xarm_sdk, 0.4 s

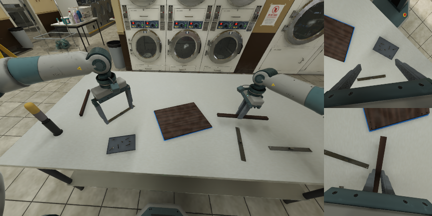R 648 -440 65, -1 0 -100, 100 -5 -1, 20. L 525 234 177, 0 0 -100, -77 64 0, 128. Base. Camera 138 4 600, 72 4 -70, 5 -100 0
right.set_servo_cartesian([648.3, -440.4, 65.0, -179.7, 0.1, 87.2])
right.set_gripper_position(135)
left.set_servo_cartesian([524.7, 234.3, 177.0, -179.9, 0.3, -130.0])
left.set_gripper_position(850)
base.move(0.0, 0.0, 0.0)

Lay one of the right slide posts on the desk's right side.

right.set_servo_cartesian([672.6, -323.7, 67.4, -179.6, 0.2, 93.8])
right.set_gripper_position(0)
left.set_servo_cartesian([524.6, 234.7, 176.9, -179.9, 0.3, -130.0])
